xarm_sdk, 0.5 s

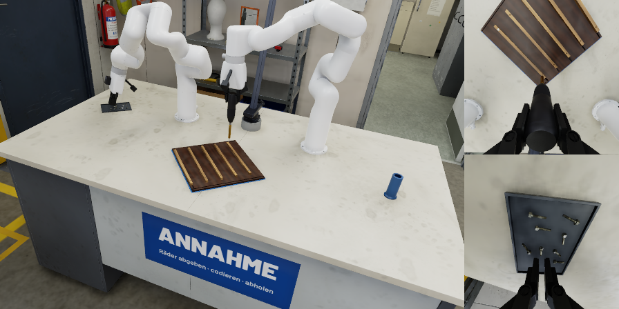R 145 -716 44, 23 -19 -96, 66 75 1, 8. L 242 -28 244, 1 1 -100, -1 -100 -2, 35. Camera 1533 415 805, -81 -26 -52, -35 93 7
right.set_servo_cartesian([145.1, -716.2, 43.9, 179.6, 17.2, 138.6])
right.set_gripper_position(76)
left.set_servo_cartesian([241.8, -27.8, 243.9, -179.1, -0.6, -0.3])
left.set_gripper_position(331)

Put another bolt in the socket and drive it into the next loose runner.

right.set_servo_cartesian([145.1, -716.1, 44.0, 179.6, 17.2, 138.6])
right.set_gripper_position(86)
left.set_servo_cartesian([240.0, -28.7, 239.3, -179.2, -0.6, -0.3])
left.set_gripper_position(0)
